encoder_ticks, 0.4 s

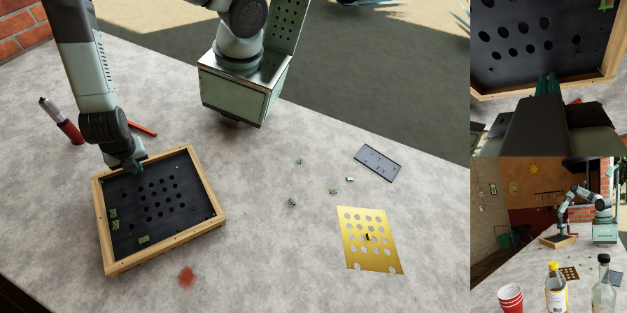R joints 40 59 37 108 -64 43 -12, 434 -142 71, -7 -10 -99, 80 -60 0, 6. Camera 604 231 644, -51 -19 -84, -44 89 6
2499,2720,2474,3276,1317,2542,1906,6

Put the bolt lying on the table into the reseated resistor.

2417,2737,2441,3223,1333,2642,1928,0
